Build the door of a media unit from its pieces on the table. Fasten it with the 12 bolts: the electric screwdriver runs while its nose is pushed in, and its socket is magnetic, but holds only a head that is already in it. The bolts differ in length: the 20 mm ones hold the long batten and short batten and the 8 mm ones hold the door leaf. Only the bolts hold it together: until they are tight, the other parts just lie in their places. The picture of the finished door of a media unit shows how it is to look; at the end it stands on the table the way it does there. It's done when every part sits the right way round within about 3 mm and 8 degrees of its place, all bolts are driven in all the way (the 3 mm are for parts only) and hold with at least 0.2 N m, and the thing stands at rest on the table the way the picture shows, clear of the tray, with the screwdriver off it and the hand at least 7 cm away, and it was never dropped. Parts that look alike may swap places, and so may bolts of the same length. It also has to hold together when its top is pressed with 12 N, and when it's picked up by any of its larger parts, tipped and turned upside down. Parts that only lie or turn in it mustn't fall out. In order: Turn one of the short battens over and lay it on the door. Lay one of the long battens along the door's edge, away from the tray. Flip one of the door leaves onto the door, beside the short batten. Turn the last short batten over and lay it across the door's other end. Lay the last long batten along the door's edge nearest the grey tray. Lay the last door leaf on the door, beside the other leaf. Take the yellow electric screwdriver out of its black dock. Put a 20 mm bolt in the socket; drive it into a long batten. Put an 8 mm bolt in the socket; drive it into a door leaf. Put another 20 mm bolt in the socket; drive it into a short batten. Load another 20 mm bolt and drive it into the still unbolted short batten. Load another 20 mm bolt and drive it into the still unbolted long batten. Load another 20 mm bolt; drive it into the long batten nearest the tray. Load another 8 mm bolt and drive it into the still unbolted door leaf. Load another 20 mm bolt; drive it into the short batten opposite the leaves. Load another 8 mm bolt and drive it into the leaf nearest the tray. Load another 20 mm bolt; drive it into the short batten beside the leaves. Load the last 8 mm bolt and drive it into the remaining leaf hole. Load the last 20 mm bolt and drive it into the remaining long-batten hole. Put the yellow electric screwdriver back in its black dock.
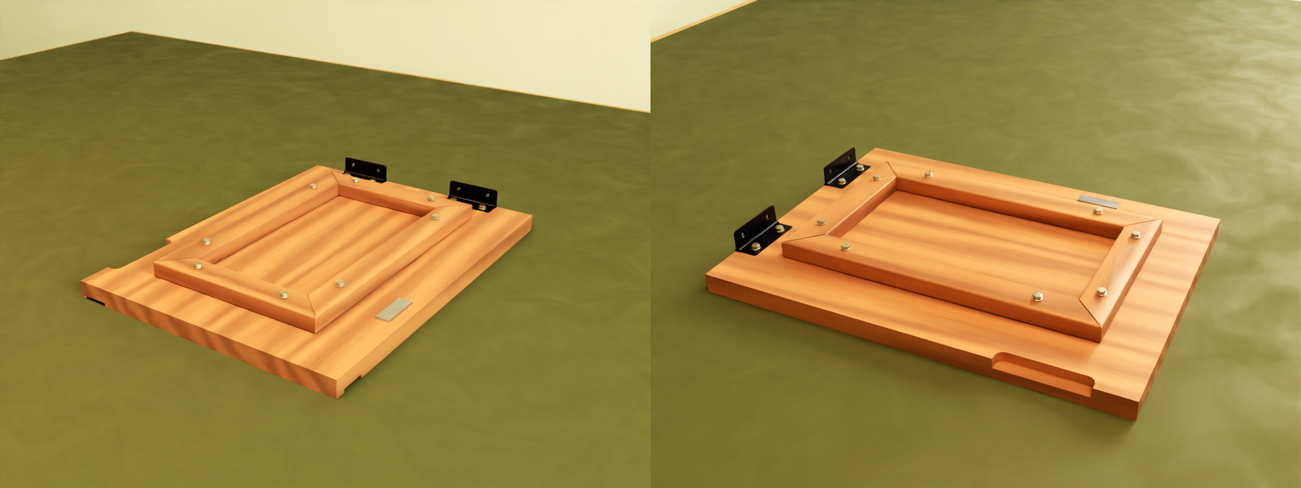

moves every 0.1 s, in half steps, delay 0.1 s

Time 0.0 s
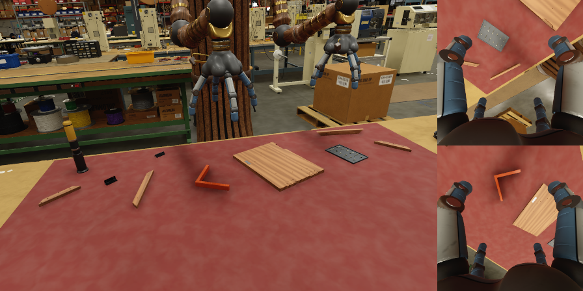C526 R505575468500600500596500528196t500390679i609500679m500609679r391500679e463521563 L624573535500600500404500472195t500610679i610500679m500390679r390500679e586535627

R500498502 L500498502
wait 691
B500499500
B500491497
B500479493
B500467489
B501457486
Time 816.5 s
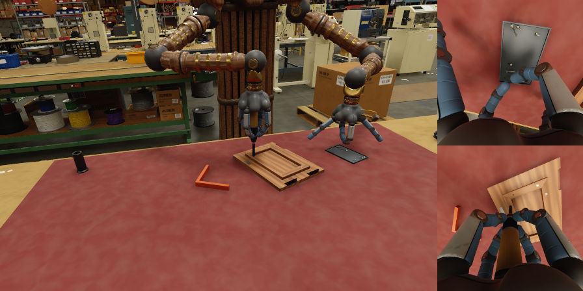C526 R534616502499600501581501442024t500478678i524497678m503521677r480503678e438542541 L637640521499600501484501401009t500514663i646500657m500486663r354500657e695563607

Le473544511
hold
hold
hold
hold
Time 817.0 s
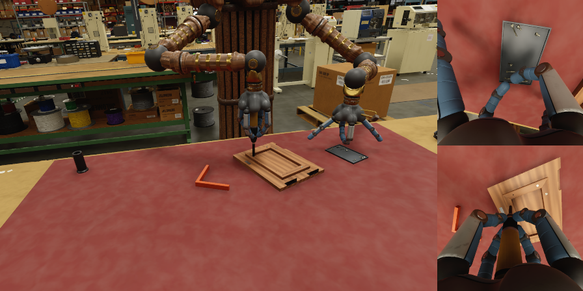C526 R534616502499600501581501442024t500478678i524497678m503521677r480503678e438542541 L637640521499600501484501401009t500514663i646500657m500486663r354500657e690572610

hold
hold
hold
hold
hold
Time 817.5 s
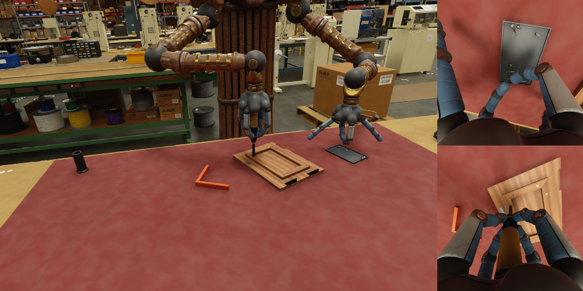C526 R534616502499600501581501442024t500478678i524497678m503521677r480503678e438542541 L637640521499600501484501401009t500514663i646500657m500486663r354500657e690572610

hold
hold
hold
hold
hold
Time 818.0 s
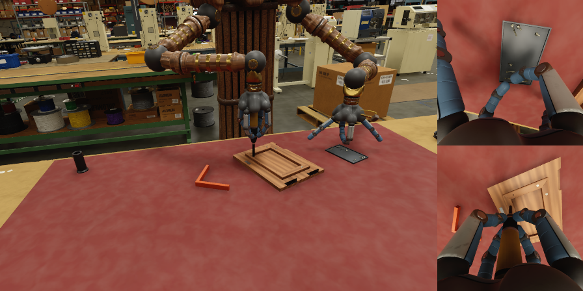C526 R534616502499600501581501442024t500478678i524497678m503521677r480503678e438542541 L637640521499600501484501401009t500514663i646500657m500486663r354500657e690572610

hold
hold
hold
hold
hold
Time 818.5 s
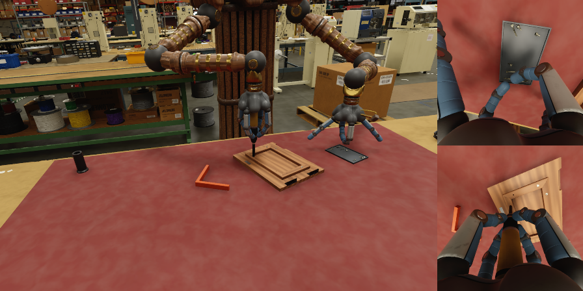C526 R534616502499600501582501442024t500478678i524496678m506521677r481504677e438542541 L637640521499600501484501401009t500514663i646500657m500486663r354500657e690572610

Rr536496474
hold
hold
hold
hold
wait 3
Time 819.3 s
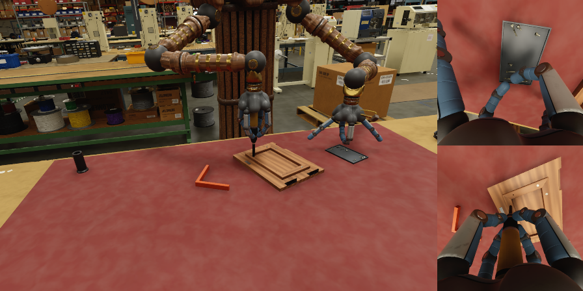C526 R534616502499600501581501442024t500478678i524496678m506521677r481504678e438542541 L637640521499600501484501401009t500514663i646500657m500486663r354500657e690572610

hold
hold
hold
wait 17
L498502500
L498506500
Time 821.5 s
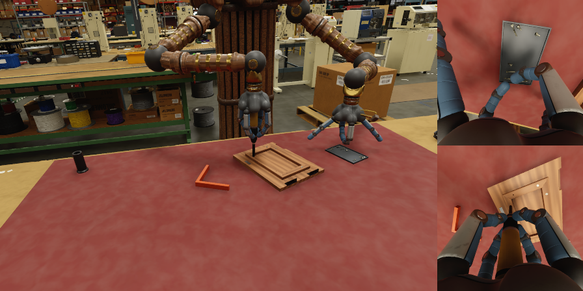C526 R534616502499600501581501442024t500478678i524496678m506521677r481504678e438542541 L637640521499600501484501401009t500514663i646500657m500486663r354500657e690572610

L498514502500498498500
L498524502500496498500
L498530500498494500500
L498530500498496500500
L498526500500498498500
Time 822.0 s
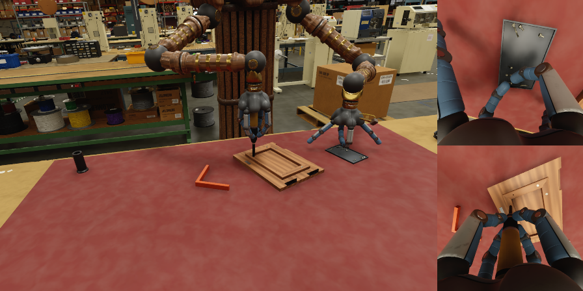C526 R534616502499600501581501442024t500478678i524496678m506521677r481504678e438542541 L637645521500600500487500401009t500514663i646500657m500486663r354500657e689574611

L498520500500498498500
L498512500
L500506502
L500504502
Lm500499500
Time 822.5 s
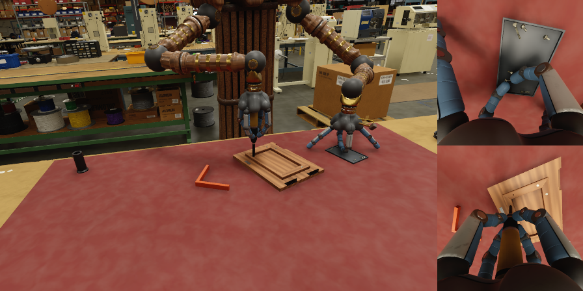C526 R534616502499600501581501442024t500478678i524496678m506521677r481504678e438542541 L637650521501600500488500401008t500514663i646500657m500486663r354500657e688576611

hold
Lm500498501
Lt500501501
hold
Lt500498501m500501501
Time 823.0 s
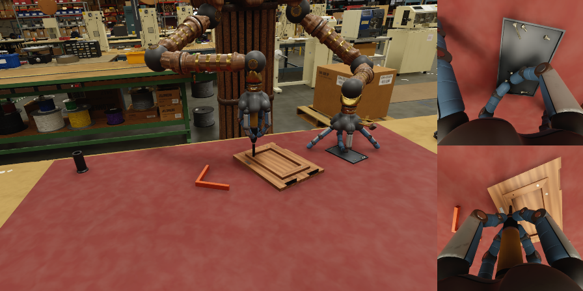C526 R534616502499600501581501442024t500478678i524496678m506521677r481504678e438543541 L637650521501600500488500401008t500514662i646500657m500486662r354500657e688576611

Lt500496501m500504501
Lt500496501
Lt500496501m500504501
Lt500496500m500504500
Lt500500499m500501499
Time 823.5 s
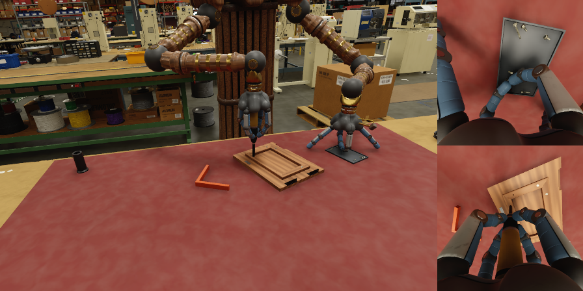C526 R534616502499600501581501442024t500478678i524496678m506521677r481504678e438543541 L637650521501600500488500401000t500509662i646500657m500490662r354500657e688576611

Lt500498498i496500503m500504497r504500503
Li493500506r507500506
Li492500506r508500506
L500500500i492500506m500502499r508500506
L500496500i492500506r508500506
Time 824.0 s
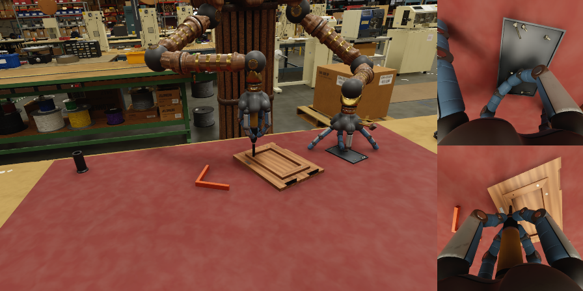C526 R534616502499600501581501442024t500478678i524496678m506521677r481504678e438543541 L637650521501600500488500401000t500508662i639500663m500492661r361500663e688576611

L498490500i492500505r507500505
L498480500i492500505r508500505
L498470500t500499499i492500505r508500505
L498462502r507500504
L500464502i496500503r505500503
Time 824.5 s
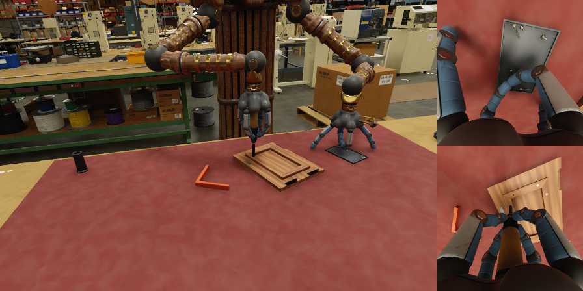C526 R534616502499600501581501442024t500478678i524496678m506521677r481504678e438542541 L637645520501600500488500401000t500507662i627500671m500492662r372500671e689574611

L500472500
L498482500
hold
Li499500500
hold
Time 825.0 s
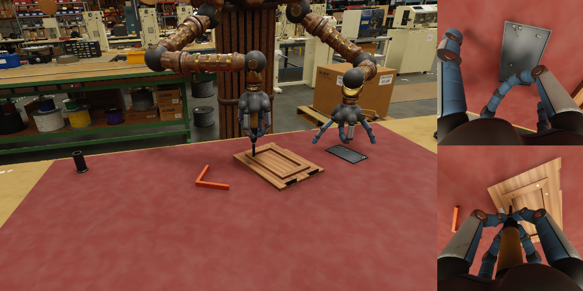C526 R534616502499600501581501442024t500478678i524496678m506521677r481504678e438542541 L637640520501600500488500401000t500507662i623500673m500492662r376500673e690572610

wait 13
L500498500
L500492502
L500484502
L498472502500496502500
L496460500502490504500e507482487
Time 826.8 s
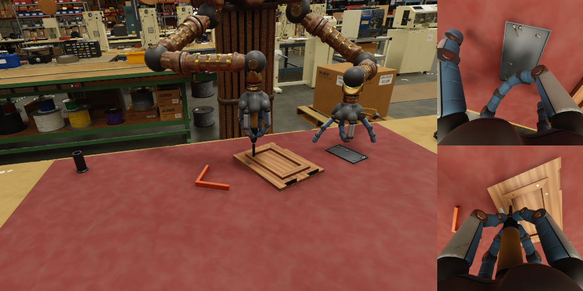C526 R534616502499600501581501442024t500478678i524496678m506521677r481504678e438542541 L637638521501600500488500401000t500507662i623500673m500492662r376500673e690572610

L492450501505478505500e514466480
L486444504507466509500
L481448508510454513500
L477456509514442514500e501492490
L473470509518436516500e503488488
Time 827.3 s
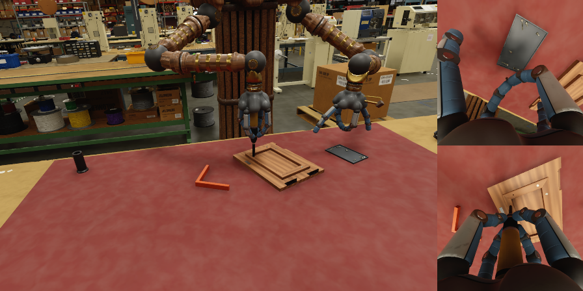C526 R534616502499600501581501442024t500478678i524496678m506521677r481504678e438542541 L633625522491600505519506402000t500507662i623500673m500492662r376500673e692568608

L473484509520434516500e497502494
L471494512522434515500e498502496
L471498514526436513500m501503499
Ri462504474 L471500512528436513500e482522502
L469500512529436511500
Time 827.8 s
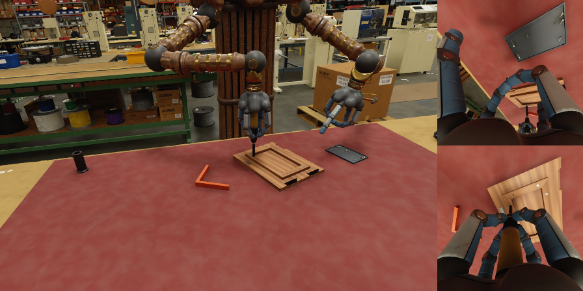C526 R534616502499600501581501442024t500478678i524496678m506521677r481504678e438542541 L625621525472595514570530435000t500508662i623500673m500492662r376500673e692568607

L471500512531438510500t500498499
L469502512533440510500
L471502510537440508500e496506498
L471500510539442505500t500497498m500503498e505494495
L473500511541444505500
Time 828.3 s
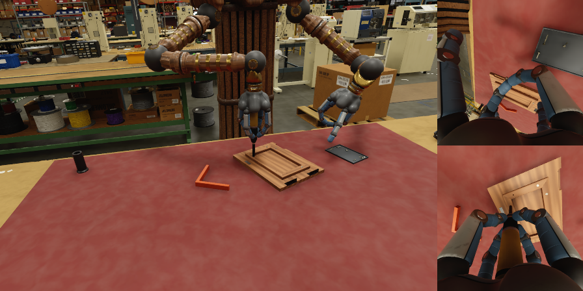C526 R534616502499600501581501442024t500478678i524496678m506521677r481504678e438543541 L616621528453586522588548503000t500507662i623500673m501493662r376500673e687575609

L469500512543444505500e482520504
L471498512545446505500
L471496512547448504500
L471496512549450502500
L469496510551452502500e484516500
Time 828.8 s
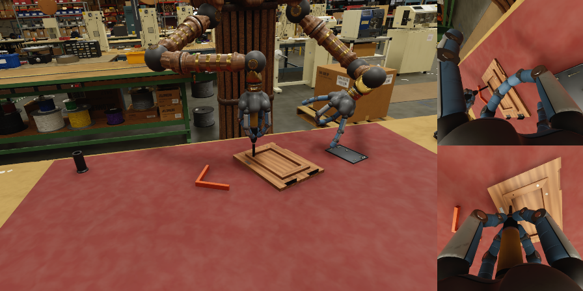C526 R534616502499600501581501442024t500478678i524496678m506521677r481504678e438542541 L608621531438574527572538559000t500507662i623500673m500493662r376500673e683580611

L469494510553454502500
L471492512555456501500
L475492511550460500500
L479492509544466499500e490510503
L483494506534476500500
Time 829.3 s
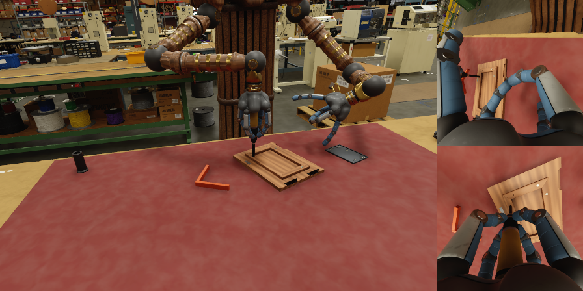C526 R534616502499600501581501442024t500478678i524496678m506521677r481504678e438542541 L600618534425558532536496593000t500507662i623500673m500493662r376500673e679585612

L487496506522484501500
L492498503512492501500
hold
hold
hold
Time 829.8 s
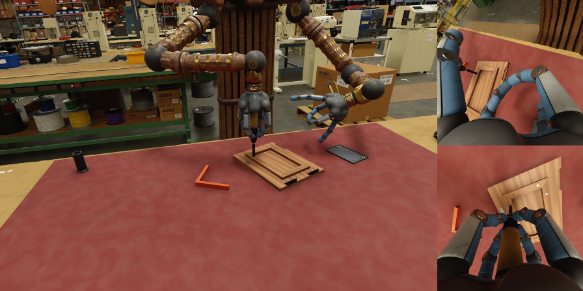C526 R534616502499600501581501442024t500478678i524496678m506521677r481504678e438542541 L598618534422554533529485594000t500507662i623500673m500493662r376500673e678586613

L498500502
hold
hold
hold
hold
hold
hold
hold
hold
hold
hold
hold
hold
hold
Lm499503498
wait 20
Rt500525485i465504477m494467478r533496477
Rt500519489i472504484m494474485r526496484
Rt500513493i480504490m494482491r518496490
Rt500510495i485504493m494487494r513496493
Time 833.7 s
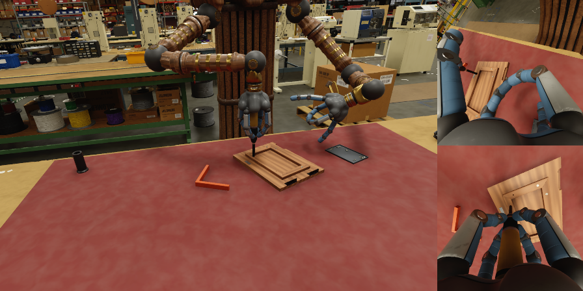C526 R534616502499600501581501442024t500478678i524496678m506521677r481504678e438542541 L598618535422554533529485594000t500507662i623500673m500493662r376500673e678586613

Rt500508496i488504495m495490495r510496495
Rt500507497i490504496m495492496r508496496
Rt500506498i492503497m496494498r507497497
Rt500505498i493503497m496495498r506497497
Rt500504498i494503498m496496498r505497498
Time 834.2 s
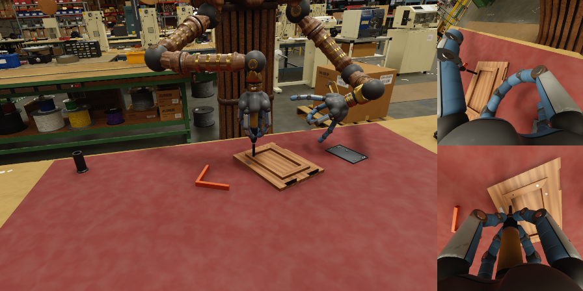C526 R534616502500600501581501442026t500477679i525497679m504522678r480503678e438542541 L598618535422554533529485594000t500507662i623500673m500493662r376500673e678586613

Ri495503498r504497498
Rm496497499
Rt500509496i488503494m496489495r512497494
Rt500518490i475503486m496477487r524497486
Rt500526484i463503476m497465476r536497475
Rt500527483i462503475m496463475r537497474
hold
Ri462503475m496464475
hold
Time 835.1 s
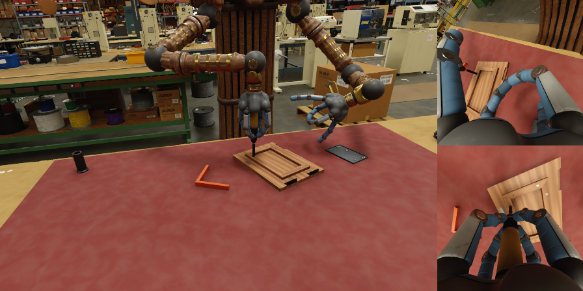C526 R534616502500600501581501442024t500478678i524497678m504521677r481503678e438543541 L598618535422554533529485594000t500507662i623500673m500493662r376500673e678586613

hold
hold
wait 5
R490508503497500494500
R480498504496500484500
R468498504497500474500
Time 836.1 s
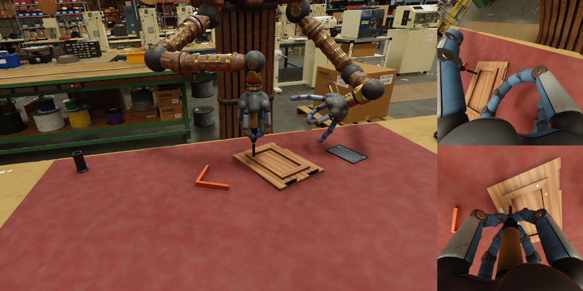C526 R534616502501600501581500442025t500478678i524497678m504522677r481503678e436543542 L598618534422554533529485594000t500507662i623500673m500493662r376500673e678586613

R462500505496500470500t500527483
R462504505496502468500 Lm500503497
R462508505496502468500i462503474
R466510504496500470500
R470508504495500474500e462536567
